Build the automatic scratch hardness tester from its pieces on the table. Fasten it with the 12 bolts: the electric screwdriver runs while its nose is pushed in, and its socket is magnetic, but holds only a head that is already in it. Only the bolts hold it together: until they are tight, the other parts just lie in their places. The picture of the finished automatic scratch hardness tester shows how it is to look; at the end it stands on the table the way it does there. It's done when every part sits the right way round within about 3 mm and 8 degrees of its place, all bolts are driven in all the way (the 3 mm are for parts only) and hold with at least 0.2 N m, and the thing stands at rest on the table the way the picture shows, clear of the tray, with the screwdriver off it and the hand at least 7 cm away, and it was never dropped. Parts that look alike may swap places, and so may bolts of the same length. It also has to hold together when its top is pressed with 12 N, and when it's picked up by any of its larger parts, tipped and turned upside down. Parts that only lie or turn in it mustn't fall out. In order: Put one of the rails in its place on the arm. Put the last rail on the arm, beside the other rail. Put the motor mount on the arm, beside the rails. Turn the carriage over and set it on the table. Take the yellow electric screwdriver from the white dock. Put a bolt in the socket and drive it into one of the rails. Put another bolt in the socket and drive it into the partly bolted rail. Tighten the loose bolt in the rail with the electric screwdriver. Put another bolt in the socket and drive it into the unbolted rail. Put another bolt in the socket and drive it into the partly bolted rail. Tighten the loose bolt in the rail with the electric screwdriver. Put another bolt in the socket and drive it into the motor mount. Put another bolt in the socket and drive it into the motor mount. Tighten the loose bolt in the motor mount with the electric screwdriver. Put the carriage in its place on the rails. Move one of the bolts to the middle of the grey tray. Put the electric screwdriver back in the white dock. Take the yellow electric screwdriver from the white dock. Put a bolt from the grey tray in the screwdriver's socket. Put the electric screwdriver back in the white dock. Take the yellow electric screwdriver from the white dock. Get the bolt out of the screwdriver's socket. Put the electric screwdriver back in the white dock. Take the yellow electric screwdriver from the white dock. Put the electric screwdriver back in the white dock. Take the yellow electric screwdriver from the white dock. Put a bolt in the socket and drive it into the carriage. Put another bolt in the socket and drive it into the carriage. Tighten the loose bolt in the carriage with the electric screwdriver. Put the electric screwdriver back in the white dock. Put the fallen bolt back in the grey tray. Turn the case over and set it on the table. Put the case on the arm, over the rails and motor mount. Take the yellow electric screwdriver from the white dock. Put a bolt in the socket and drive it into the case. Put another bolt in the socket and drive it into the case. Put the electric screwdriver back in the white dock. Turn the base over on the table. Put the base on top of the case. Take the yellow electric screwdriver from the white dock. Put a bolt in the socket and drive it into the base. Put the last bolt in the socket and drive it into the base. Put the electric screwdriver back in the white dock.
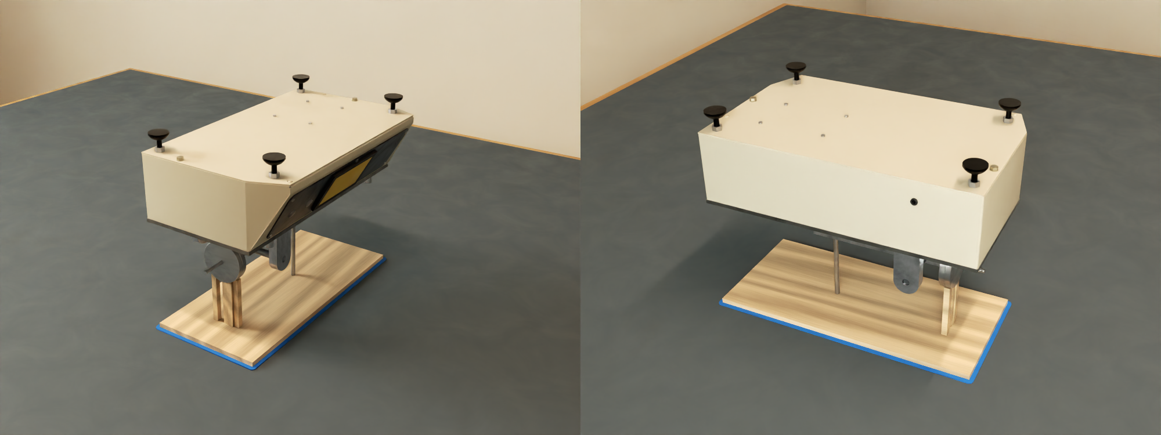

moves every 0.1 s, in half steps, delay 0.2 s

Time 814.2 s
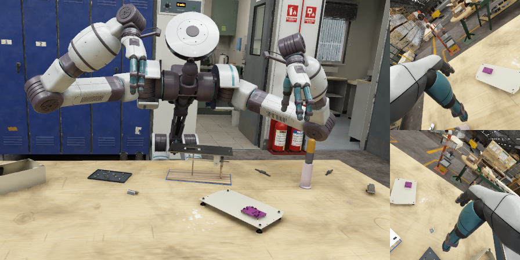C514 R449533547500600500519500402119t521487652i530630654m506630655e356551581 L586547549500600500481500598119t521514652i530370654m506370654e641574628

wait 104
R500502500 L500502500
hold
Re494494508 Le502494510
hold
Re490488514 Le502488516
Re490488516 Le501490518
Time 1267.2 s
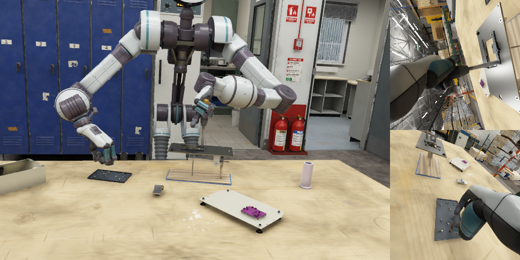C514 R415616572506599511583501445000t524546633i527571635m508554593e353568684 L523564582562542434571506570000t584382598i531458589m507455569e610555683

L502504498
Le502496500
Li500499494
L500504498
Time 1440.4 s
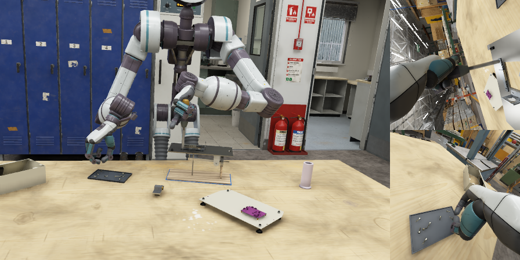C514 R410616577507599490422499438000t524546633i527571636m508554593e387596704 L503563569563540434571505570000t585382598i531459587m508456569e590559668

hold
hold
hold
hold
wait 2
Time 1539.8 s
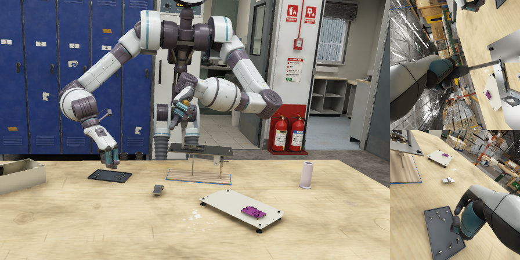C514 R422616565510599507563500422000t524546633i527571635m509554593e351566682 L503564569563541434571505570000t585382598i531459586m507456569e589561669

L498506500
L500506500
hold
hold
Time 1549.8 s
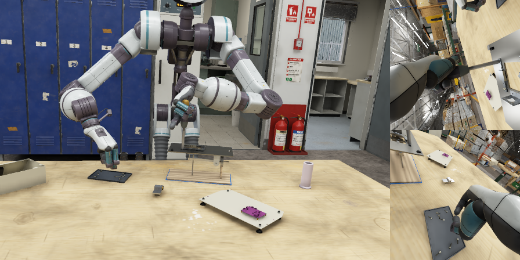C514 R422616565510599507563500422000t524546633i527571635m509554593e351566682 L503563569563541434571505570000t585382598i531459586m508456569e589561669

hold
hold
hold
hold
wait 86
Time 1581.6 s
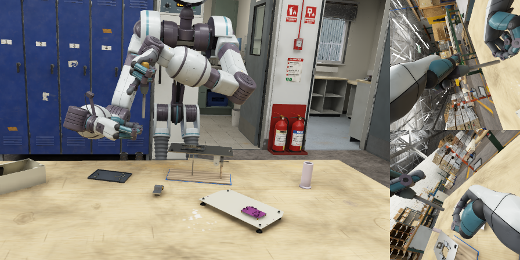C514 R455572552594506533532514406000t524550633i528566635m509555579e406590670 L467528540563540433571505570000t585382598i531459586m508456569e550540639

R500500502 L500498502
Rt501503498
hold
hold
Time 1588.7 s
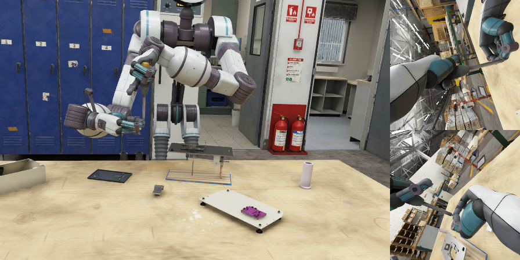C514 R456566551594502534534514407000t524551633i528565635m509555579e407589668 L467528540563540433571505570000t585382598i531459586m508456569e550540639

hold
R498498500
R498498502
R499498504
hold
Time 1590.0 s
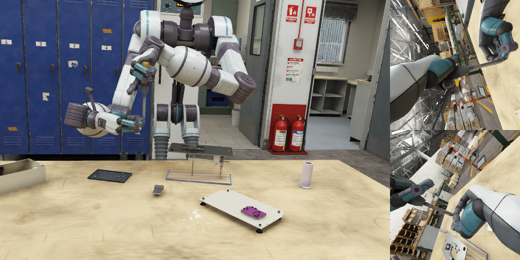C514 R456565552594502534534514407000t524551633i528565635m509555579e407589668 L467528540563541434571505570000t585382598i531459586m508456569e550540639

hold
R498498502
R500498502
R502498502
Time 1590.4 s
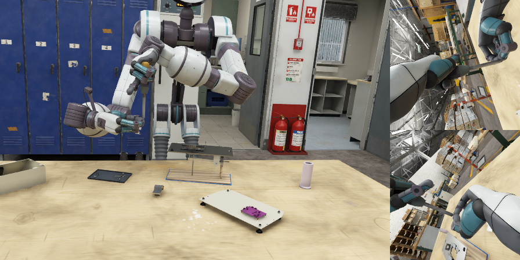C514 R456565551594502534534514407000t524551633i528565635m509555579e407589667 L467528540563541433571505570000t585382598i531459586m508456569e550540639

hold
R502498500
hold
hold
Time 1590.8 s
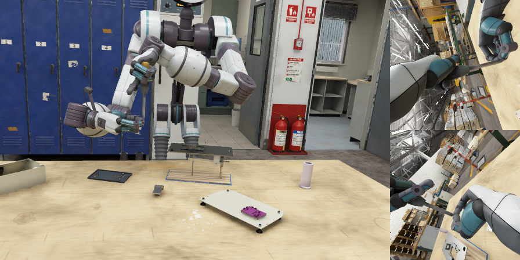C514 R456565552594502534534514407000t524551633i528566635m509555579e407589668 L467528540562541434571505570000t585382598i531459586m508456569e550540639

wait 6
Ri501495498
R500498500499500494500t502506497i501496499m500501499
R502498500498500487500t501505497i500498499
R504504499498500481500t501504498i500498500
R504510499498500477500t501503498i500499500m500500501
R504520499498500481500m500499502e505502505
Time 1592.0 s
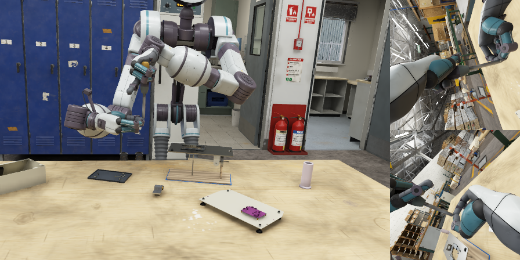C514 R456565552594498534534512407000t524551633i528566635m509556578e409589668 L467528540562541434571505570000t585382598i531459586m508456569e550540639

R504526499500500490500t501502498m500499503
R500524500501500496500m500499503
R500520502m500499503
R500512500m500500503
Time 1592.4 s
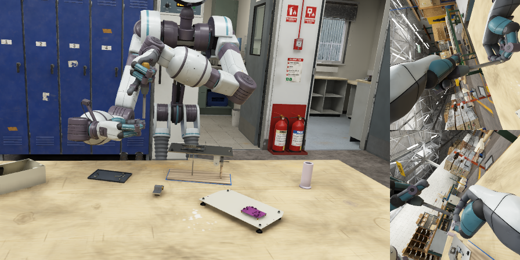C514 R456567551593487534535506407000t524550633i528566635m509555580e411590669 L467528540563540433571505570000t585382598i531459586m508456569e550539639

Rm500500503
Rt500502499
R500500502m500500502
hold
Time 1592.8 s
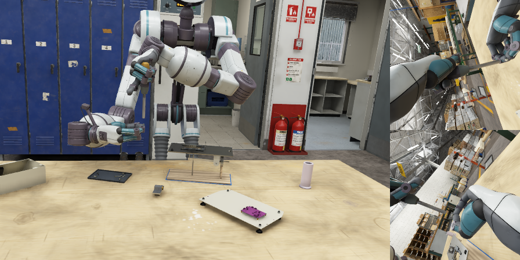C514 R456570551593486534536506407000t525550633i528566635m509555584e412590669 L467528540563540433571505570000t585382598i531459586m508456569e550540639

Ri500500499
Ri500500499
hold
Ri500499500m500500501
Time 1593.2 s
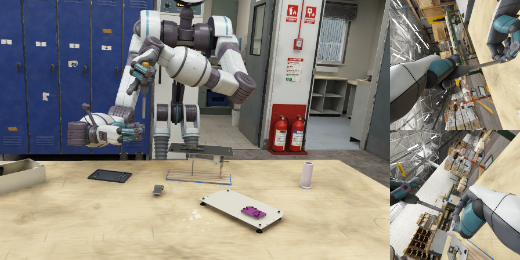C514 R456570551593486534536506407000t524550633i528566635m509555585e411590669 L467528540563540433571505570000t585382598i531459586m508456569e550540639

hold
hold
hold
hold
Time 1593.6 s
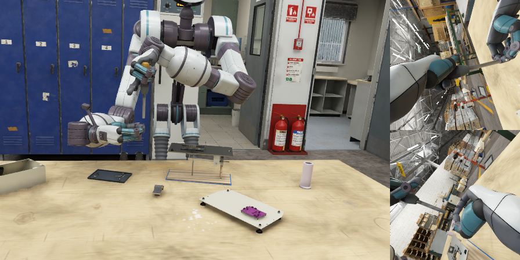C514 R456570551593486534536506407000t524550633i528566635m509555586e411590669 L467528540563540433571505570000t585382598i531459586m508456569e550540639

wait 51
R500498500t500503498i500498499
R500494500t501506497i501495498m500500498
R500490500t501508496i501493497m500500496
R500484502t501508495
R500482502t501509495m500500496
R500482502m500500497
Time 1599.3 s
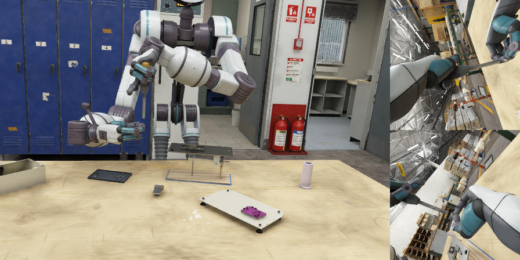C514 R456569551593486534535506407000t524550633i528565635m509555585e411590669 L467528540563540433571505570000t585382598i531459586m508456569e550540639

R500486500m500501497
R500490500m500501498
R500494500
R498496500m500500499
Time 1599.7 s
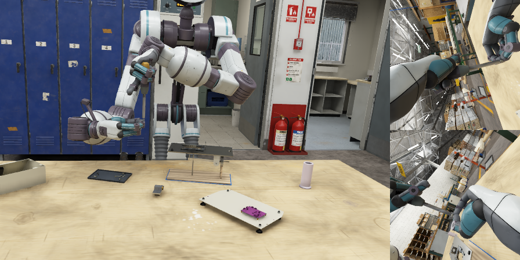C514 R456566551593486534535506407000t524551633i528565635m509555580e411590669 L467528540563540433571505570000t585382598i531459586m508456569e550540639

R498496500
hold
hold
R498498502
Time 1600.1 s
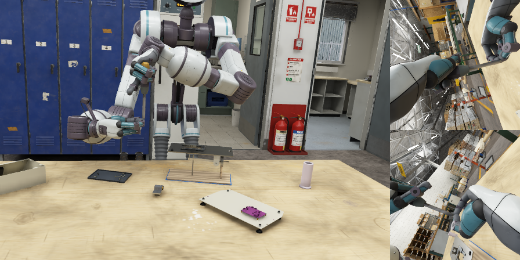C514 R456565551593486534535506407000t524551633i528565635m509556579e411590669 L467528540563540433571505570000t585382598i531459586m508456569e550540639

R497498504
R499498506
R501498504
R504498501
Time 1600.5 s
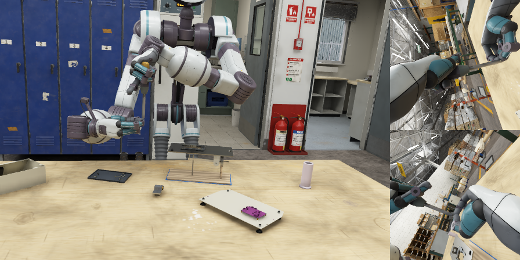C514 R456565552593486534535506407000t524551633i528565635m509556579e411590669 L467528540562541434571505570000t585382598i531459586m508456569e550540639

R504498499
R504498499
R502498498
R501496496
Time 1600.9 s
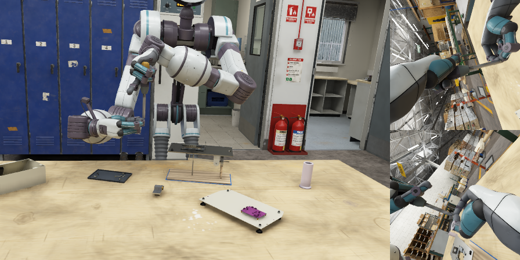C514 R456565552593486534536506407000t524551633i528565635m509556579e411590669 L467528540562541434571505570000t585382598i531459586m508456569e550539639

hold
R498498500
R498498502
R497498504
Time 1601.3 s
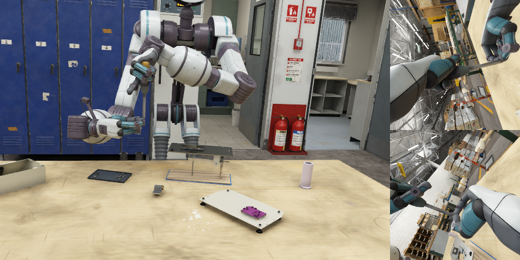C514 R456564551593486534536506407000t524551633i528565635m509556579e411590669 L467528540563541433571505570000t585382598i531459586m508456569e550539639

R499496504
hold
R502496500
hold
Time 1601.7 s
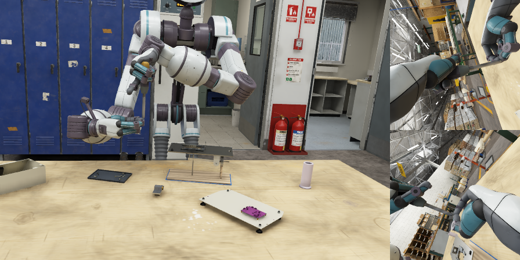C514 R456564552593486534535506407000t524551633i528565635m509556579e411590669 L467528540562541434571505570000t585382598i531459586m508456569e550539639

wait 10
R500496500
R500494500t502509495
hold
R500494502
hold
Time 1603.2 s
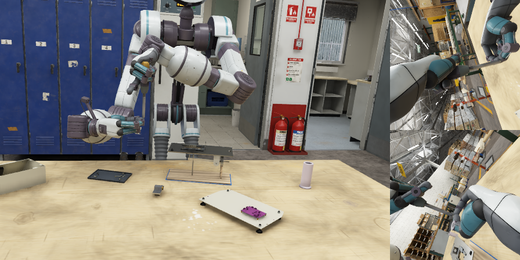C514 R456564552593486534536506407000t524551633i528565635m509556579e411590669 L467528540562541434571505570000t585382598i531459586m508456569e550539639

R500494500
R502494500t502509494
Ri501494497
R500496502
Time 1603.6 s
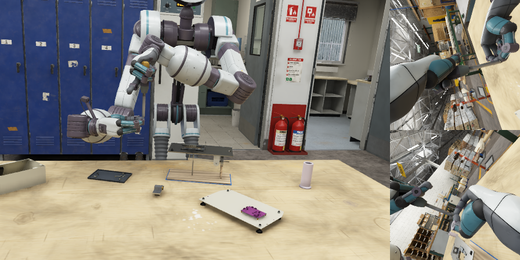C514 R456564552593486534535506407000t524551633i528565635m509556579e410590669 L467528540562542434571505570000t585382598i531459586m508456569e550539639

hold
R500494500
hold
R502494500
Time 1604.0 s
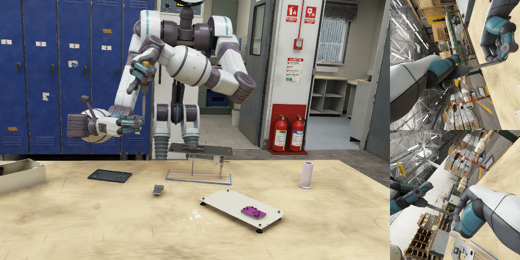C514 R456563552593486534535506407000t524551633i528565635m509556579e410590669 L467528540562542434571505570000t585382598i531459586m508456569e550539639

hold
hold
R500494500
hold
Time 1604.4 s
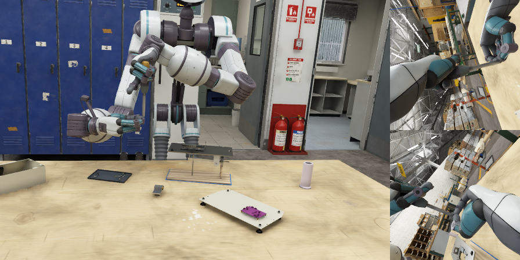C514 R456563552593486534535506407000t524551633i528566635m509556579e410590669 L467528540562542434571505570000t585382598i531460586m507456569e550539639

hold
hold
hold
Rt501507496
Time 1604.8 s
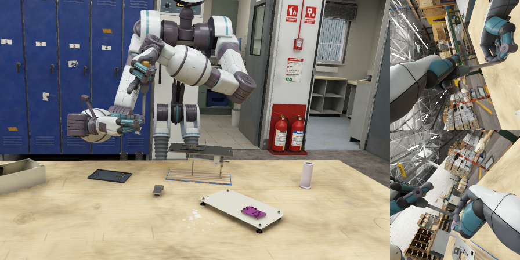C514 R456563552593486534535506407000t524551633i528566635m509556579e410590669 L467528540562542434571505570000t585382598i531459586m507456569e550539639

hold
Re475498503
hold
hold
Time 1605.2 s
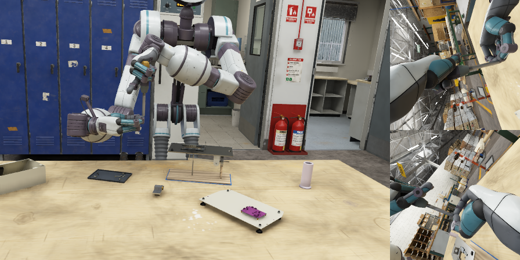C514 R456563552593486534535506407000t524551633i528566635m509556579e410590669 L467528540562542434571505570000t585382598i531459586m507456569e550539639

Rm500500501
Rt501506497i501495498
Rt501507496i501494497
R502500500t501506497i501495498
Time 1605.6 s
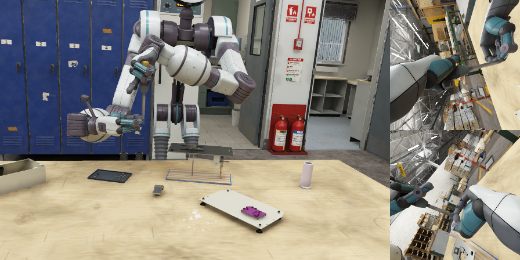C514 R456563552593486534535506407000t524551633i528566635m509556579e407590669 L467528540562542434571505570000t585382598i531460586m507456569e550539639

R502504500t501504498i501497499
R502510500
R504518501t501503498
R502526498m500500501
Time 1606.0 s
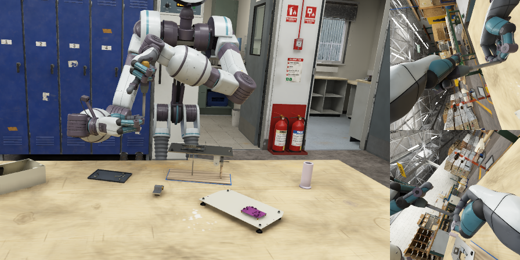C514 R456563552593486534535506407000t524551634i528566636m509556580e407590669 L467528540562542434571505570000t585382598i531460586m507456569e550539639

R502532498i500498499m500499502
R500528500t500503498m500499503
R500518502t500502499m500499504
R500510502m500500504
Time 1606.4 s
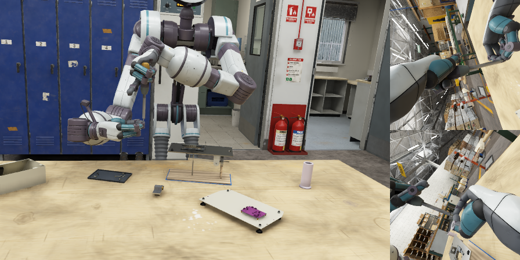C514 R456568551593486534536506407000t524551633i528565636m509555580e408590669 L467529540563541433571505570000t585382598i531459586m508456569e550540639

Rm500500504
hold
Rm500500502
hold
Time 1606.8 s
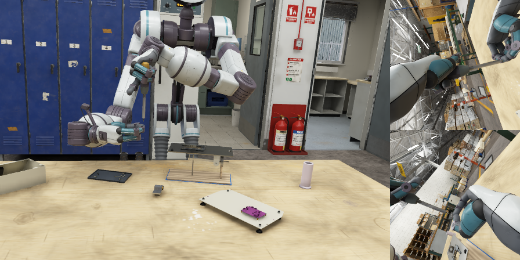C514 R456570552593486534536506407000t524551633i528565636m509555585e408590670 L467528540563540433571505570000t585382598i531459586m508456569e550540639

Rm500500501
hold
hold
Rm500500501
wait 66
R496504501497498504500t500501499i500499499 L507502505
R489510504493496513500t500499499i500502499m500500502 L518506512
R480522506489494526500t500496500i499504500m499500504 L536514523
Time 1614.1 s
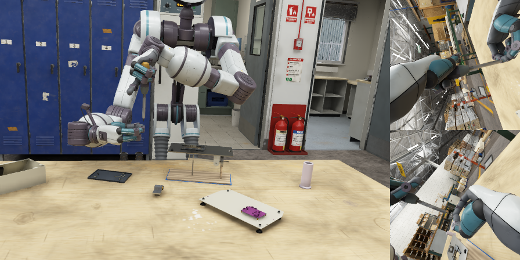C514 R456571552593486534536506407000t524551633i528565636m509555588e408590670 L467528540563540433571505570000t585382598i531459586m508456569e550540639

R473536511482492541500t500495500i499505500m499500504 L558524538e563522524
R466548516478488553500 L574532549
R464554519474486558500 L582536551
R463554521470486561500m500500501 L586538551
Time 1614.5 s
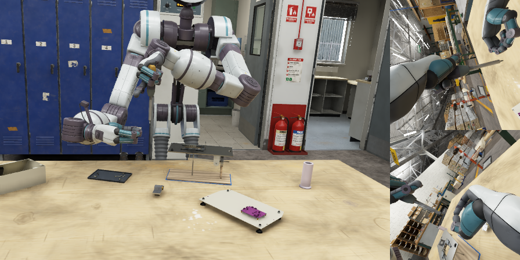C514 R452576553592506539538505408000t524548633i527569635m508554592e401588668 L474532545562540433571505570000t585382598i531459586m508456569e558543642

R465554524468486561500 L588540552e587526554
R467552524466486559500 L588538552
R469554523466486559500 L588536552
R467560524465486556500 L585538553e583516565
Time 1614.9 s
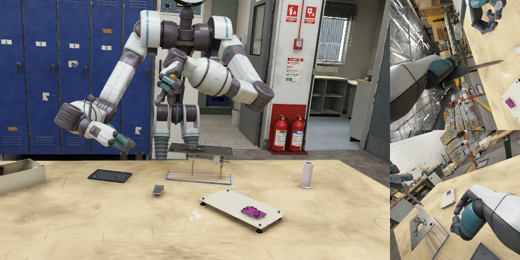C514 R444590558576551541545505411000t524546633i527571635m508554593e386583669 L492540556562540433572505570000t585382598i531459586m508456569e576550653

R465558524463486556500 L585538553
R464558526463486554500 L580538552
R468558526464486550500 L572544549
R475550522468488541500 L556538537502498500500e552504555
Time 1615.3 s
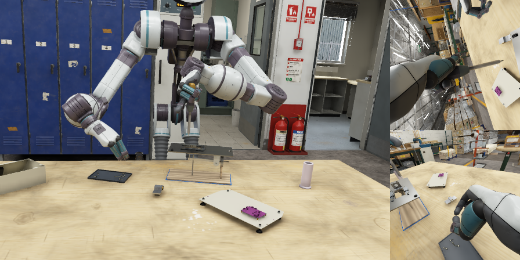C514 R436604562543586529553502415000t524545633i527571635m508554593e375580676 L510547567562540433572506570000t585382598i531459586m508456569e595553667

R485536515476492528500 L537534521
R490520508487496516500 L517522507
R495510505495498507500
L500502500
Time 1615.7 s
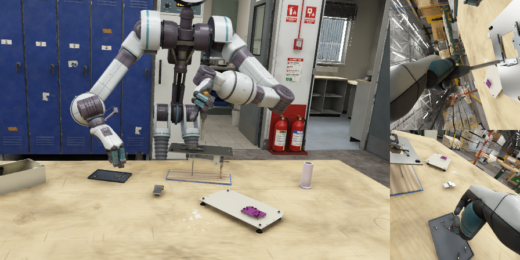C514 R429615566513599510559500419000t524545633i527571635m508554593e368580685 L522556575562541433571505570000t585382598i531459586m508456569e606555679

R500500500
hold
hold
hold
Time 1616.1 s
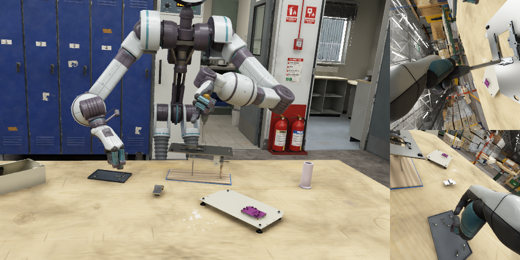C514 R428616566510599507560500420000t524545633i527571635m508554593e367580686 L523557575563541434571505570000t585382598i531459586m508456569e606556680

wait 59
L500500500
L500504500
L502508498
L504510499
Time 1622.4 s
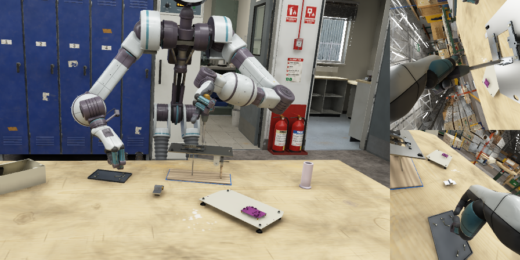C514 R428616566510599507560500420000t524545633i527571635m508554593e367580686 L523558575563541434571505570000t585382598i531459586m508456569e606556680

L504510499500500502500
L502508498
L502508500
L500506500
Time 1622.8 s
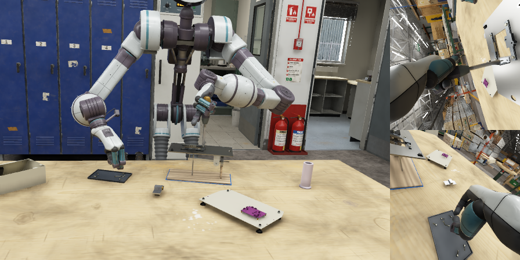C514 R428616566510599507560500420000t524545633i527571635m508554593e367580686 L524560575563541434571506570000t585382598i531459586m508456569e607556681

L500504500
L500502500
hold
hold
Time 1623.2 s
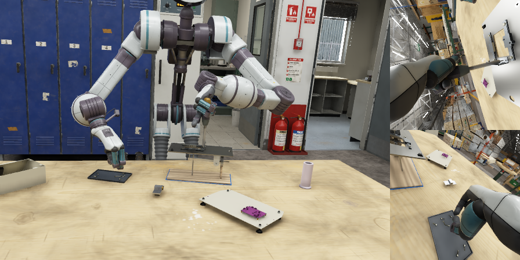C514 R428616566510599507560500420000t524545633i527571635m508554593e367580686 L524561575563541434571506570000t585382598i531459586m508456569e607557682

hold
hold
hold
hold
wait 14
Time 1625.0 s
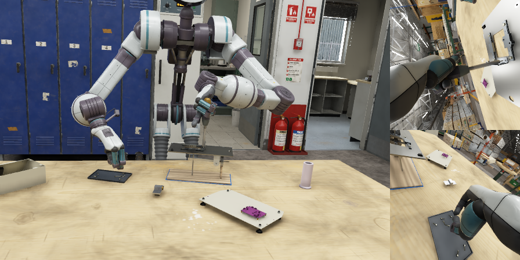C514 R428616566510599507560500420000t524545633i527571635m508554593e367580686 L524561575562541434571506570000t585382598i531459586m508456569e607557682

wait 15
L498498500
L498496500
L497496495
L498494491
L498496489
L498500489
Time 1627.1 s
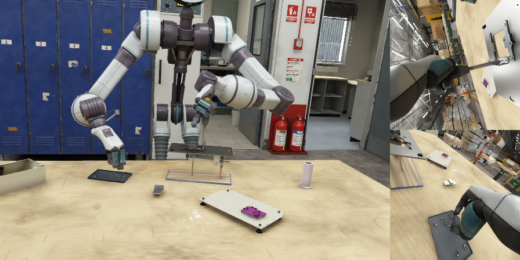C514 R428616566510599507560500420000t524545633i527571635m508554593e367580686 L523561574563541434571506570000t585382598i531459586m508456569e606557682

L500502492
L501502496
hold
hold
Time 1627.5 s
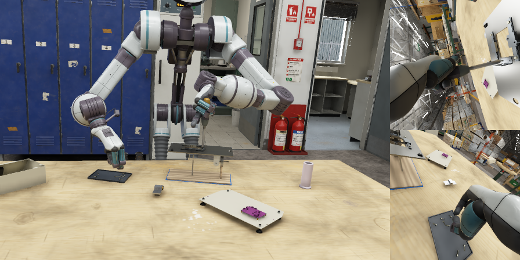C514 R428616566510599507560500420000t524545633i527571635m508554593e367580686 L523561572563541434571506570000t585382598i531459586m508456569e606557681

L499502504
L500502502500500500500
L501502496e503496496
L503502494
